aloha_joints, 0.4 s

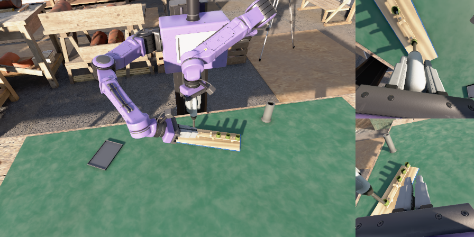R joints 94 42 73 74 5 -73 109, 584 -92 169, -8 90 -43, 100 9 0, 9. L joints 127 -1 60 85 -23 -83 -59, 453 -69 180, 0 1 -100, 50 -86 -1, 32. Torso joints 667. Base. Camera 1143 -174 779, -73 4 -68, 11 99 -7
[2.219, -0.014, 1.047, 1.478, -0.400, -1.449, -1.029, 0.34, 1.633, 0.733, 1.282, 1.288, 0.079, -1.267, 1.902, 0.10, 0.667, 0.000, 0.000, 0.000]

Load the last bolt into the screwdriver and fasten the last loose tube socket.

[2.213, -0.014, 1.043, 1.477, -0.403, -1.444, -1.032, 0.00, 1.633, 0.732, 1.282, 1.285, 0.080, -1.268, 1.904, 0.10, 0.667, 0.000, 0.000, 0.000]
